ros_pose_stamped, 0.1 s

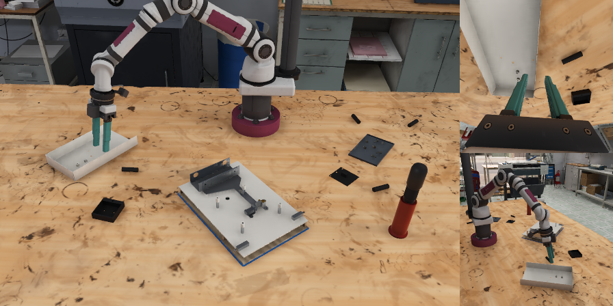R 251 -470 75, 19 -15 -97, 61 80 0, 36. Camera 1276 -46 815, -80 -3 -60, -4 100 0
pose: {position: {x: 0.2513, y: -0.4699, z: 0.0754}, orientation: {x: 0.317, y: 0.941, z: -0.041, w: 0.115}}
gripper: {position: 0.0359}

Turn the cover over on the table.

pose: {position: {x: 0.2503, y: -0.4699, z: 0.0704}, orientation: {x: 0.317, y: 0.941, z: -0.041, w: 0.115}}
